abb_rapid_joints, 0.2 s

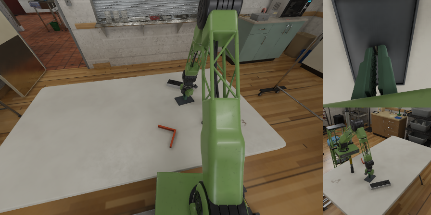R joints -2 45 114 0 20 59, 791 23 3, 2 0 -100, -84 -55 -2, 6. Torso joints 587. Base. Head 2 48. Camera 19 197 747, 67 2 -74, 3 -100 0
MoveAbsJ [-1.9,45.3,114.2,-0.5,20.0,58.5], vmax, fine, tool0;
g_MoveTo 6.1;
Set_torso [586.9];
Set_base [0.0,0.0,0.0];
Set_head [1.9,47.9];

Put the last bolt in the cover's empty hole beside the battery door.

MoveAbsJ [-1.8,45.3,114.2,0.7,20.0,57.4], vmax, fine, tool0;
g_MoveTo 21.1;
